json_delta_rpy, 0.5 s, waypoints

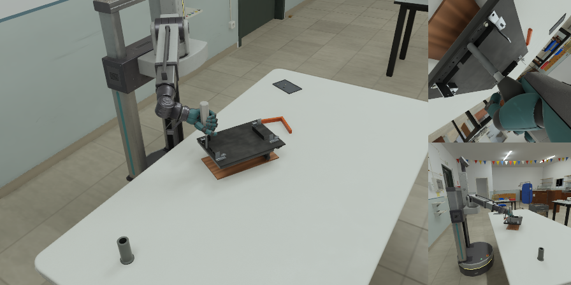R 578 -382 204, 98 -7 -17, 0 91 -41, 0, tips 37 65 102, 19 31 73, 5 29 74, -8 26 68, -21 27 68. Base. Camera 1379 -1503 1103, -49 66 -57, 82 56 -4

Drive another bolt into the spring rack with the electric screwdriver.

{"arm": {"position": {"x": -1.1, "y": -0.2, "z": -3.9}, "rotation": {"roll": -0.1, "pitch": 0.5, "yaw": 0.1}, "thumb": {"thumb_x": -2.3, "thumb_y": 6.2, "thumb_z": -3.5}, "index": {"index_x": 1.0, "index_y": -1.0, "index_z": -7.0}, "middle": {"middle_x": 0.1, "middle_y": -0.2, "middle_z": -2.8}, "ring": {"ring_x": 0.6, "ring_y": 0.9, "ring_z": -9.0}, "little": {"little_x": 4.0, "little_y": 1.0, "little_z": -15.0}}, "base": {"forward": 0.0, "left": 0.1, "turn_left": 0.0}}
